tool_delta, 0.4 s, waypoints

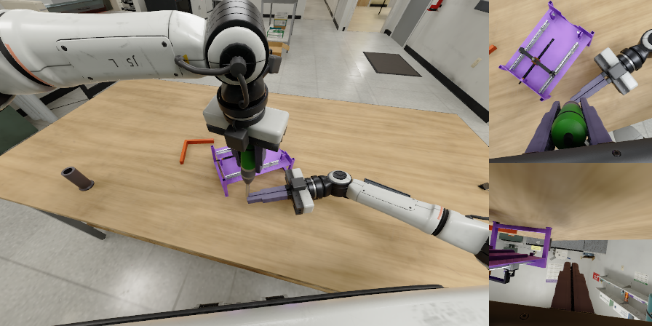R 19 460 251, -98 18 -9, 9 0 -100, 1. L 13 308 259, 8 98 20, 91 1 -41, 36. Base. Head -5 50. Camera 540, 0 76 65, 100 0 0

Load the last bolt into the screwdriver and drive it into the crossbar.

R500500500500500500499 L500499499500500498464 B500500500 E502500
